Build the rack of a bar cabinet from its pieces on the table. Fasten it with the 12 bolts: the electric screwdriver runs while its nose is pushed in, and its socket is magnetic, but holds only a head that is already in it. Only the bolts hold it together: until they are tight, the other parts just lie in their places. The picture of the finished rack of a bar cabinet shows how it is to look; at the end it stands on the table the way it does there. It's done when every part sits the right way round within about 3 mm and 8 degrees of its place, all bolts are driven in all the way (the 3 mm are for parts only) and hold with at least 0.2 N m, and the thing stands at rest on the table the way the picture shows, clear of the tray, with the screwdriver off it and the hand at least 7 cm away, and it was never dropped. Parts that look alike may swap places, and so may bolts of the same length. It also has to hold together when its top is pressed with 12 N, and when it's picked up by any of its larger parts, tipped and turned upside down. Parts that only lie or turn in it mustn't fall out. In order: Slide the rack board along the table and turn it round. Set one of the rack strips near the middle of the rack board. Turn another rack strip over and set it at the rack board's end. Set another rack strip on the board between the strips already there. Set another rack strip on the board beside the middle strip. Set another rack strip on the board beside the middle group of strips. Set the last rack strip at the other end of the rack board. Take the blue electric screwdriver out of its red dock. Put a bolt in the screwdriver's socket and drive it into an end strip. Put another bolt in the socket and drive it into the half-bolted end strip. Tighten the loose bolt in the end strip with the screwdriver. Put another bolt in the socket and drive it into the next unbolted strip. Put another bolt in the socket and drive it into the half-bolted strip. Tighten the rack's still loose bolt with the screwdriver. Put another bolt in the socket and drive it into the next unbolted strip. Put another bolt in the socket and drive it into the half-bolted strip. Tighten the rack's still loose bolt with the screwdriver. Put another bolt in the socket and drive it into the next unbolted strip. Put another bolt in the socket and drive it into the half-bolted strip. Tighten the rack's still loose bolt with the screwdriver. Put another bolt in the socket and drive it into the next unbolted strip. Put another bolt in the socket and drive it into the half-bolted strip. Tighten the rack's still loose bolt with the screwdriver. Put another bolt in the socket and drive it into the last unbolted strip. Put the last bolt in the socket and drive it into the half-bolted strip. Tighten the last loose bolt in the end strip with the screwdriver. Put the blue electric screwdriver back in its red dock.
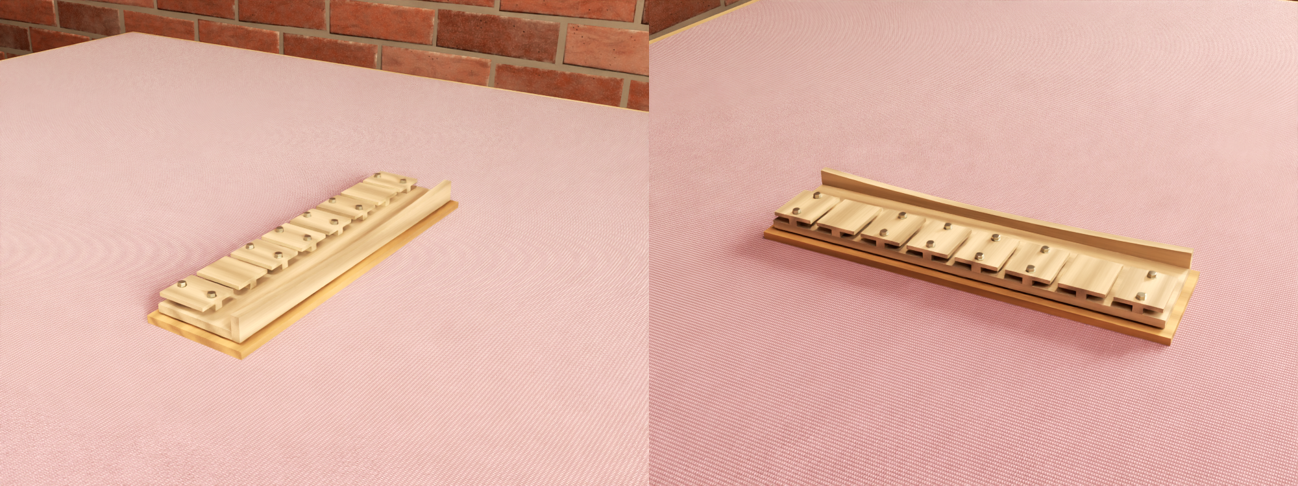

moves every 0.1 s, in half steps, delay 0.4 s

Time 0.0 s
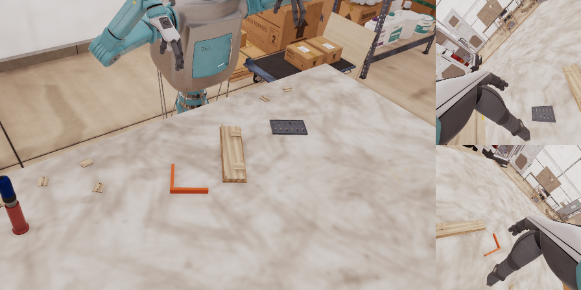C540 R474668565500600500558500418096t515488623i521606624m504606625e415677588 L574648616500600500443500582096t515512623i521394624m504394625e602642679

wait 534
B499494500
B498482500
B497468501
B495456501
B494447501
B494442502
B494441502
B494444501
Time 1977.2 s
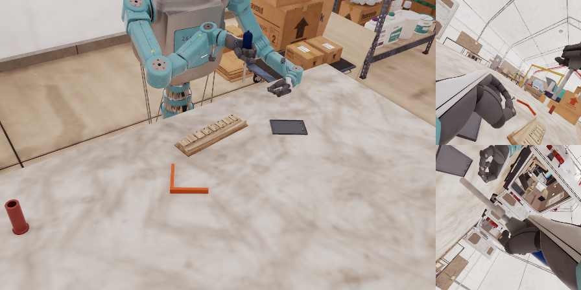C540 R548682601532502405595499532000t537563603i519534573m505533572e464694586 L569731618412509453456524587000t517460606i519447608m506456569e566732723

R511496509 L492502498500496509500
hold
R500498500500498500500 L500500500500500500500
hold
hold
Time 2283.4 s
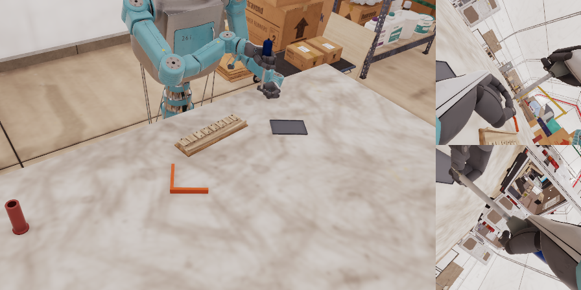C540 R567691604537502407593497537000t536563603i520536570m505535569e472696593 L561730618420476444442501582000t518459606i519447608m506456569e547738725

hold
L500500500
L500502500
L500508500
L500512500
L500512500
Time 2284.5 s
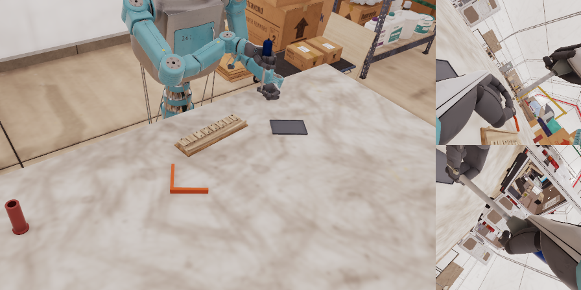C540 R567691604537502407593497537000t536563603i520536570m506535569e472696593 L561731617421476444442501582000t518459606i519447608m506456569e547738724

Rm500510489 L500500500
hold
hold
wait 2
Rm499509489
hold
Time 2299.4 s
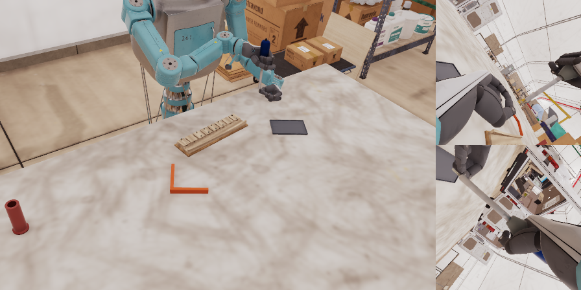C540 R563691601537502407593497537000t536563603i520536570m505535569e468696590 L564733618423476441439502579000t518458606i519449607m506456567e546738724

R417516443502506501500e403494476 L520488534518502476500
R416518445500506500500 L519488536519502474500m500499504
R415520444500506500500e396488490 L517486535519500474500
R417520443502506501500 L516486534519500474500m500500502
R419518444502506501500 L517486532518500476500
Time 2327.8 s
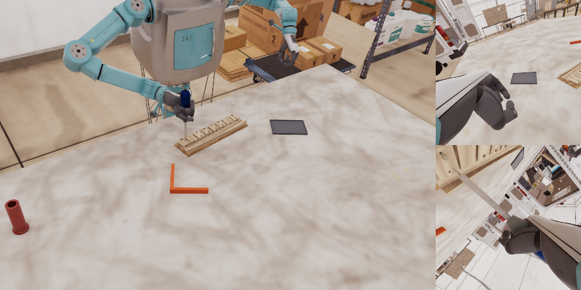C540 R490718550527501404596497527000t535563603i520536569m506535569e388685590 L588723663466591476442500581000t518464606i518442607m507457574e583690766

hold
hold
Rm499509489
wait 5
Rm500509489
hold
hold
Ri501510486
hold
hold
hold
hold
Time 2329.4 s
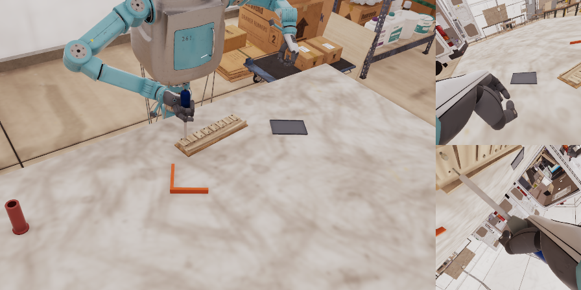C540 R490718550527501404596497527000t535563603i520536569m505535569e388685590 L588723663466591476442500581000t518464606i518442607m507457574e583690766

Rm501509489
R502500497
R507500488
R508500486
R502500492
R498502499
Rm500509489
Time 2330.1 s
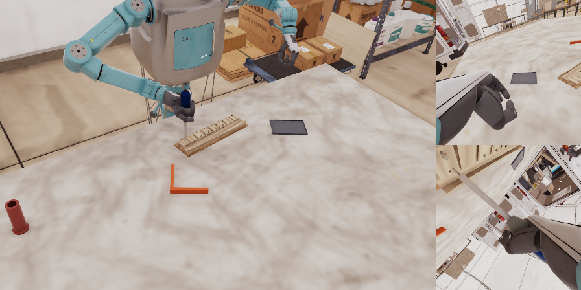C540 R490718549527501404596497527000t535563603i519536569m506535569e388685590 L588723663466591476442500581000t518464606i518442607m507457574e583690766

R500502500i502510487
R500502500
R499504502
hold
R500502500
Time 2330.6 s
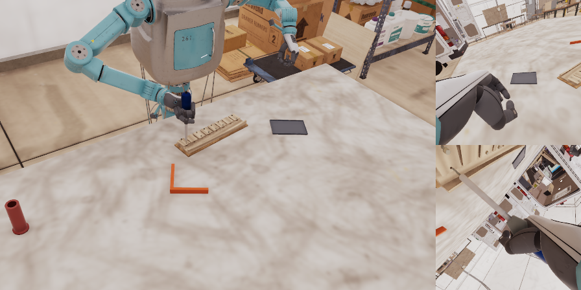C540 R491719548527501404596496527000t535563603i520536569m506535569e389686589 L588723663466591476442500581000t518464606i518442607m507457574e583690766

R500502500
R500504500
R500504500502500501500
R500506500
Rm499509489
hold
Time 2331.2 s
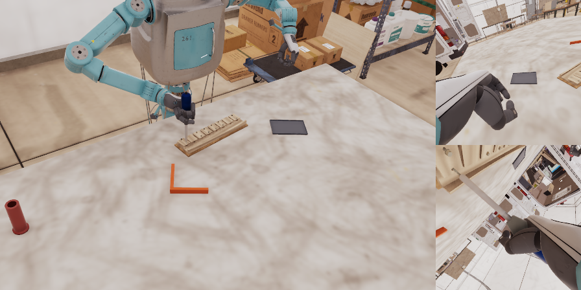C540 R491720548527501404596496527000t535563603i520536569m506535569e389686589 L588723663466591476442500581000t518464606i518442607m507457574e583690766

hold
L500498500
hold
Rm500509489
hold
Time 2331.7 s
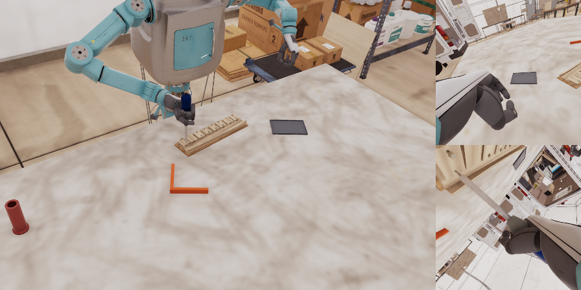C540 R491721547527502404596497527000t535563603i520536569m505535569e389686589 L588724663466591476442500581000t518464606i518442607m507457574e583690766

hold
hold
hold
hold
hold
Rm501509489
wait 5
Rm500509489
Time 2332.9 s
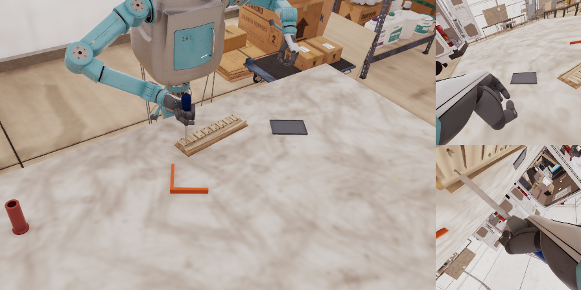C540 R491720547527501404596497527000t535563603i520536569m506535569e390686589 L588723663466591476442500581000t518464606i518442607m507457574e583690766

hold
hold
hold
Rm499509489
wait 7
Rm500509489
hold
hold
hold
hold
Rm501509489
hold
hold
hold
hold
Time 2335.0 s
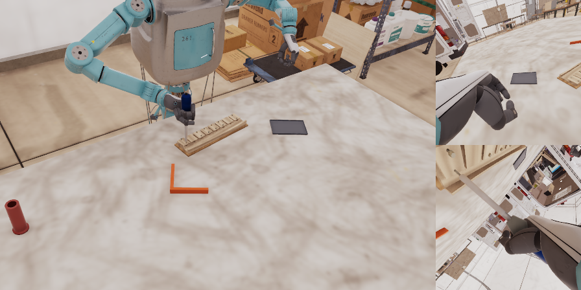C540 R491720547527501404596497527000t535563603i520536569m505535569e390686589 L588723663466591476442500581000t518464606i518442607m507457574e583690766

hold
Rm500509489
hold
hold
hold
Rm499509489
Ri501510486
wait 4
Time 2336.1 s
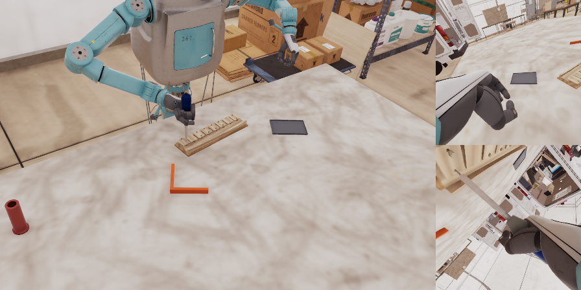C540 R491720547527501404596497527000t535563603i520536569m505535569e390686589 L588723663466591476442500581000t518464606i518442607m507457574e583690766

hold
hold
hold
Ri502510486m501509490
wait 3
Rm500509489
hold
hold
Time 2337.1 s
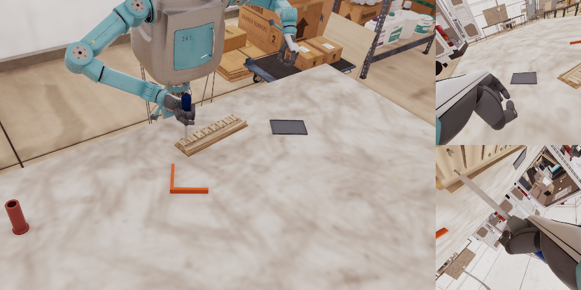C540 R491720547527501404596497527000t535563603i520536569m506535569e390686589 L588723663466591476442500581000t518464606i518442607m507457574e583690766

hold
hold
hold
hold
hold
Ri502510487m499509489
hold
hold
hold
Rm500509489
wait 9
R498500499
R498502499
Ri501510487
Rm501509489
R498500499
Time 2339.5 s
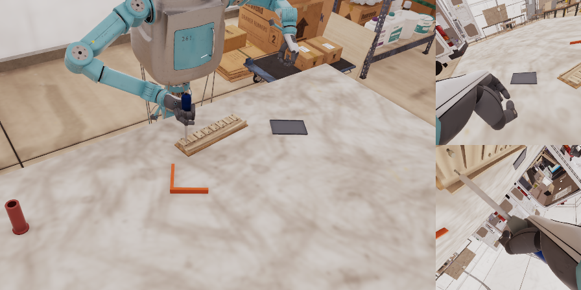C540 R491720547527501404596497527000t535563603i520536569m505535569e390686589 L588723663466591476442500581000t518464606i518442607m507457574e583690766

R500502500
Rm500509489
R499502502
hold
R500502500
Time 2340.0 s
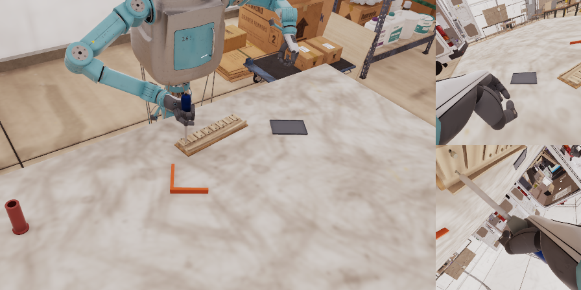C540 R490721547527501404596497527000t535563603i520536569m506535569e390686589 L588723663466591476442500581000t518464606i518442607m507457574e583690766

R500502500
R500502500
R500504500
R500504500
R500506500
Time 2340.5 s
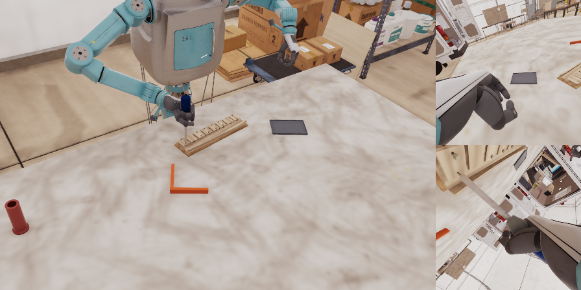C540 R490722547527501404596497526000t535563603i520536569m506535569e390687589 L588723663466591476442500581000t518464606i518442607m507457574e583690766

hold
R499506502
R499508502
Rm500509489
hold
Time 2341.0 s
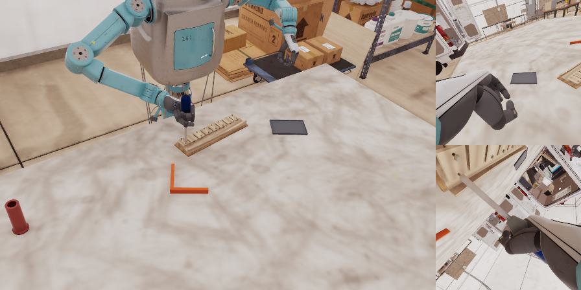C540 R490722547527502404596497526000t535563603i520536569m506535569e390687589 L588723663466591476442500581000t518464606i518442607m507457574e583690766

Ri502510486
hold
hold
hold
hold
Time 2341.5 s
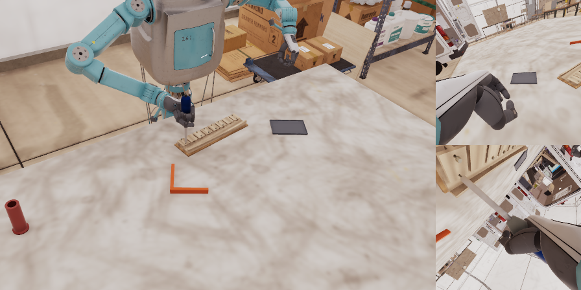C540 R490723547527502404596496526000t535563603i519536569m505535569e390687589 L588723663466591476442500581000t518464606i518442607m507457574e583690766

hold
hold
hold
hold
R499502502
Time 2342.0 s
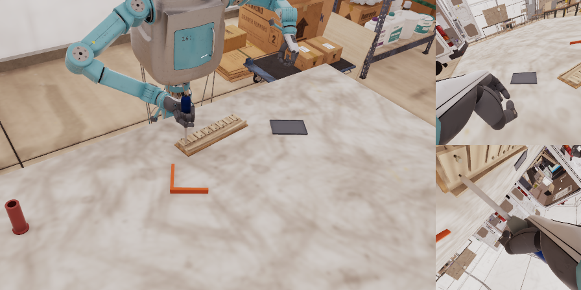C540 R490723547527502404596497527000t535563603i520536569m505535569e390687589 L588723663466591476442500581000t518464606i518442607m507457574e583690766

R499500502
R499498502
hold
hold
hold
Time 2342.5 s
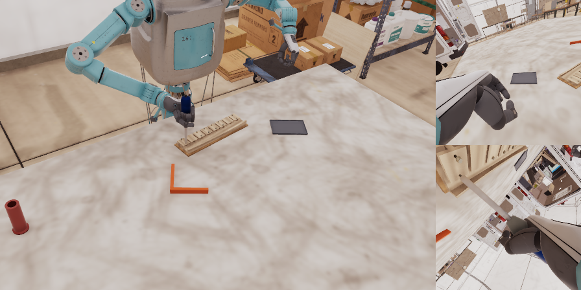C540 R490723547527502404596497527000t535563603i520536569m505535569e390687589 L588723663466591476442500581000t518464606i518442607m507457574e583690766

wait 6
R500502500i502510487
hold
R500504500
R500506500
hold
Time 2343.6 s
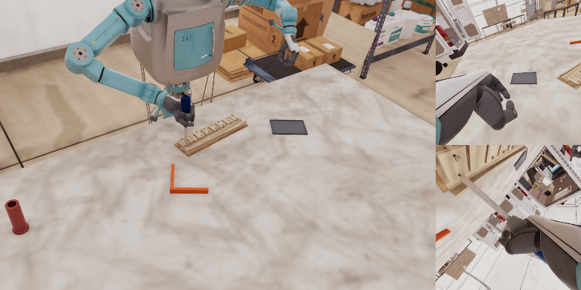C540 R490722547527502404596497527000t535563603i520536569m506535569e390687589 L588723663466591476442500581000t518464606i518442607m507457574e583690766

R499506502
R500506500
R500508500
hold
hold
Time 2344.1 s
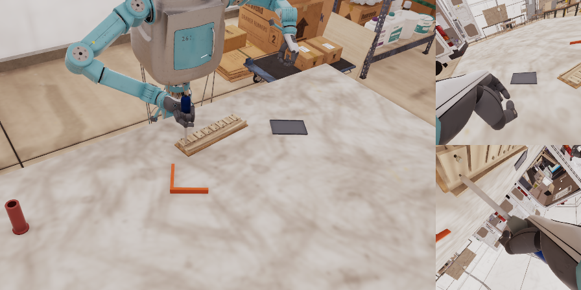C540 R490723547527502404596497527000t535563603i520536569m505535569e390687589 L588723663466591476442500581000t518464606i518442607m507457574e583690766

hold
hold
hold
hold
hold
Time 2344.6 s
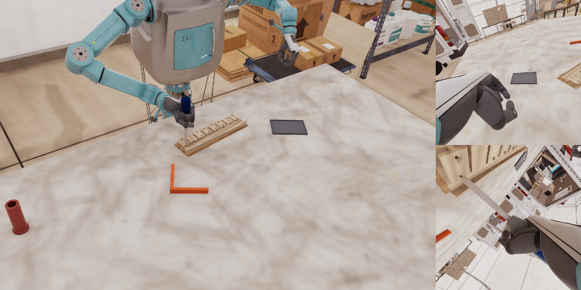C540 R490723547527502404596497527000t535563603i520536569m505535569e390687589 L588723663466591476442500581000t518464606i518442607m507457574e583690766

hold
hold
R500502500
R500498500
hold
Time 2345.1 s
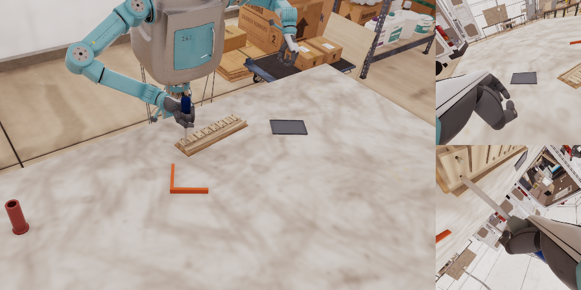C540 R490723547527502404596497527000t535563603i520536569m505535569e390687589 L588723663466591476442500581000t518464606i518442607m507457574e583690766

R499498502
hold
hold
hold
hold
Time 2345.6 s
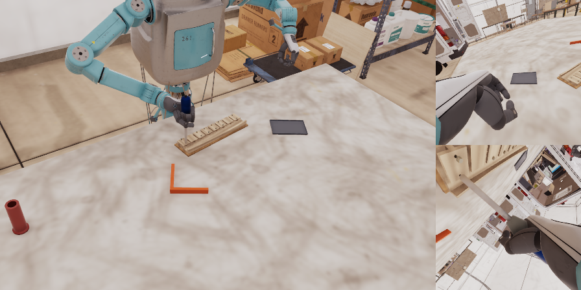C540 R490723547527502404596497527000t535563603i520536569m506535569e390687589 L588723663466591476442500581000t518464606i518442607m507457574e583690766

hold
hold
Rm499509489
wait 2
R500502500m500509489
hold
R500506500
hold
R499506502
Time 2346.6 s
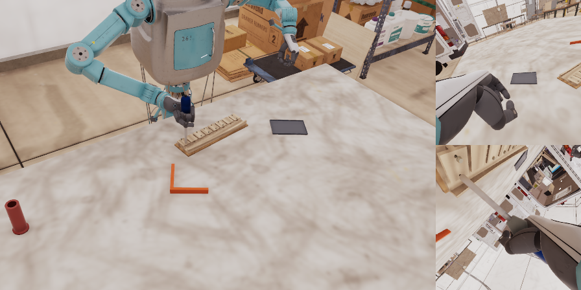C540 R490723547527502404596497527000t535563603i520536569m505535569e390687589 L588723663466591476442500581000t518464606i518442607m507457574e583690766

R499506502i501510486
hold
R500506500
hold
Rm501509489
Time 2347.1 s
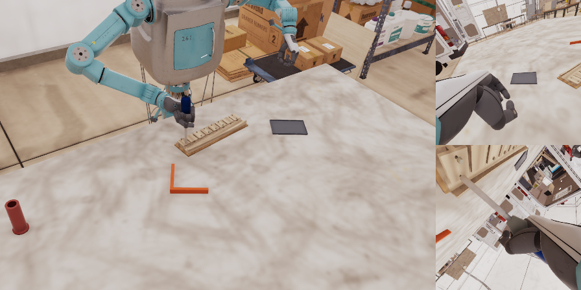C540 R490723547527502404596497527000t535563603i520536569m505535569e390687589 L588723663466591476442500581000t518464606i518442607m507457574e583690766

R497506501
hold
hold
R500508500
hold
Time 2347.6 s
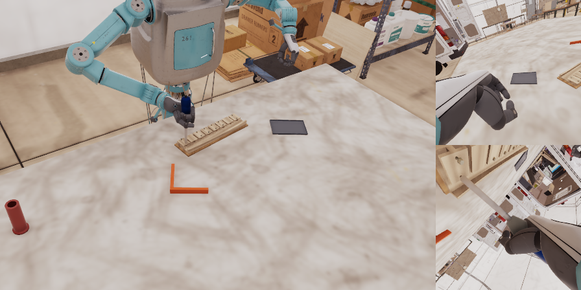C540 R490723547527502404596496527000t535563603i519536569m505535569e390687589 L588723663466591476442500581000t518464606i518442607m507457574e583690766

hold
Ri502510486m500509489
hold
hold
R499508502
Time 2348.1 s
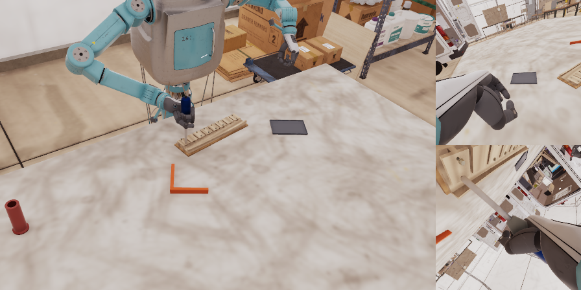C540 R490724547527502404596496527000t535563603i519536569m506535569e390688589 L588723663466591476442500581000t518464606i518442607m507457574e583690766

hold
hold
hold
hold
hold
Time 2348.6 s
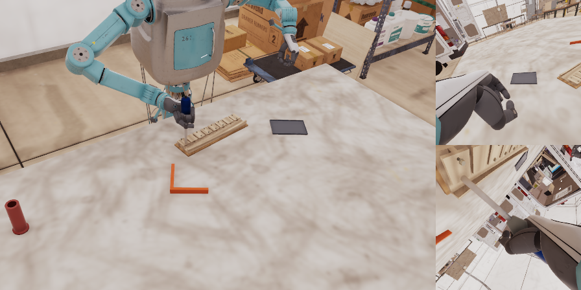C540 R490724547527502404596496527000t535563603i520536569m506535569e390688589 L588723663466591476442500581000t518464606i518442607m507457574e583690766

hold
hold
hold
Ri502510486
hold
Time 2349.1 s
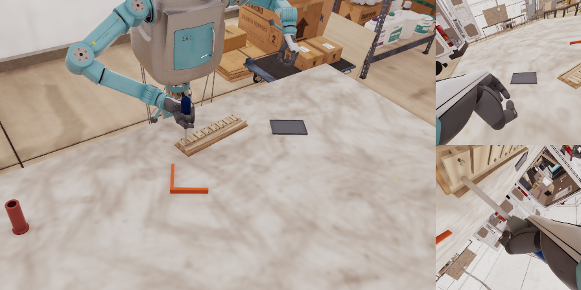C540 R490724547527502404596497527000t535563603i520536569m505535569e390688589 L588723663466591476442500581000t518464606i518442607m507457574e583690766

hold
hold
hold
hold
hold
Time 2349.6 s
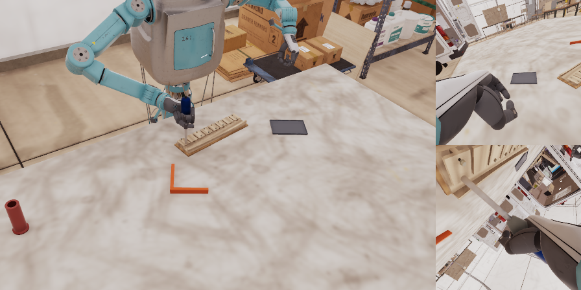C540 R490724547527502404596496527000t535563603i520536569m505535569e390688589 L588723663466591476442500581000t518464606i518442607m507457574e583690766

hold
hold
hold
hold
hold
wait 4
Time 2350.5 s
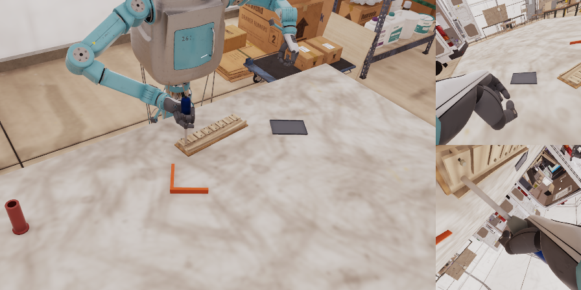C540 R490724547527502404596496527000t535563603i520536569m505535569e390688589 L588723663466591476442500581000t518464606i518442607m507457574e583690766

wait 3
R500504500
R502500501499500502500
R505498503499500506500
R511498504497500510500
R519500506496500516500
R526500507494500519500
R529500509494500524500
R531502510494500527500
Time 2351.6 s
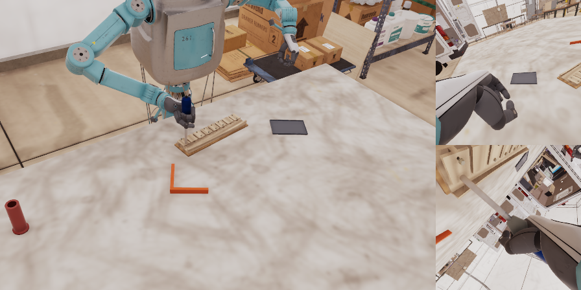C540 R491723547527502404596498526000t535563603i520536569m506535569e390688589 L588723663466591476442500581000t518464606i518442607m507457574e583690766

R533504511493500528500
R534504509492500530500e541496479
R534506509493500528500
R532506509494500527500
R526506507496500523500
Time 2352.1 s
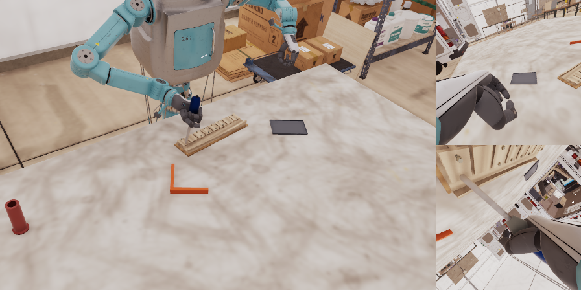C540 R497724549526502404595518526000t535563603i520536569m506535569e396688586 L588723663466591476442500581000t518464606i518442607m507457574e583690766

R521502507497500519500
R511498504
R500492500502500501500
R489488496505500491500
R481484494507500483500
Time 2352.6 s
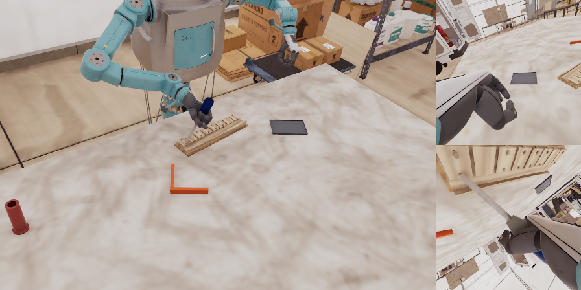C540 R506726551526501404587542524000t536563603i520536569m506535569e406688581 L588723663466591476442500581000t518464606i518442607m507457574e583689766

R474482493508500477500
R468482491509500471500
R462484490509500468500m499509488e454494520
R458488488509500466500
R460492489509500468500
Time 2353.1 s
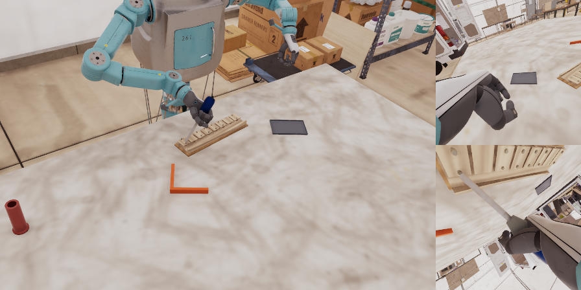C540 R505724551526501403588541524000t536563603i520536569m506535569e405688582 L588723663466591476442500581000t518464606i518442607m507457574e583689766

R463496493509500471500
R465496501508500477500
R467492509505500482500
R470492518504500489500
R475496520m500509489
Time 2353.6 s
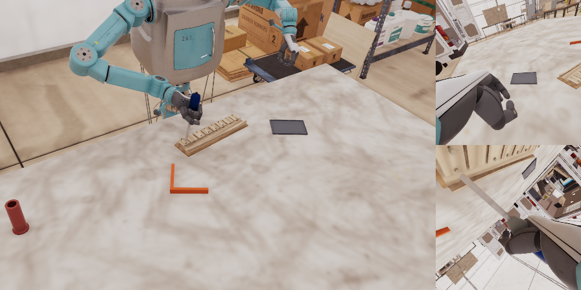C540 R495720548526501404596512526000t536563603i520536569m505535569e393686587 L588723663466591476442500581000t518464606i518442607m507457574e583689766

R482500515501502498500i501510487
R491504509
R495504504
hold
R499500502
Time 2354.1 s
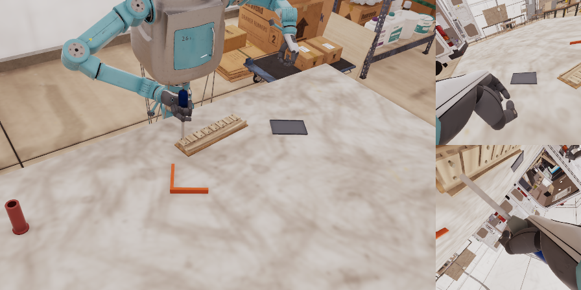C540 R487719551527502404596497527000t536563603i520536569m505535569e386684592 L588723663466591476442500581000t518464606i518442607m507457574e583689766

hold
hold
Rm501509489
hold
hold
hold
